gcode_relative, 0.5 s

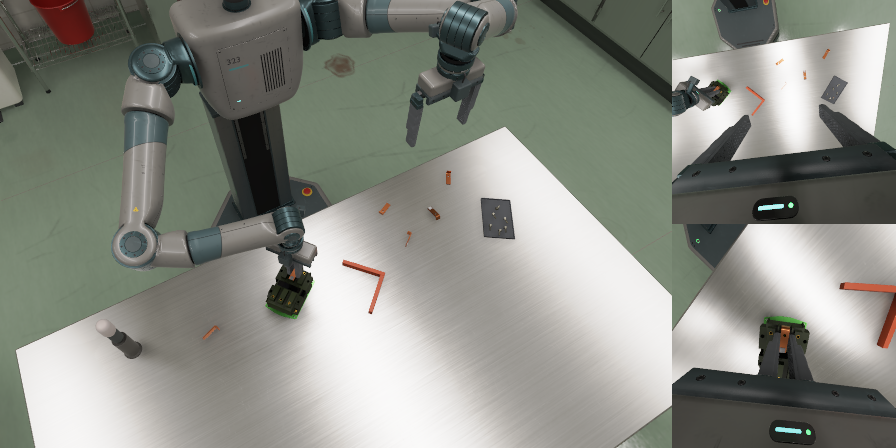R 521 -114 76, -2 0 -100, 80 60 -1, 14. L 557 256 504, 0 0 -100, 0 100 0, 128. Base. Camera 1089 -296 1293, -46 25 -85, 48 88 0

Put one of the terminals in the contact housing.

T1 G91 G1 X-0.2 Y0.0 Z1.4 A0.0 B0.0 C0.0 S29.4
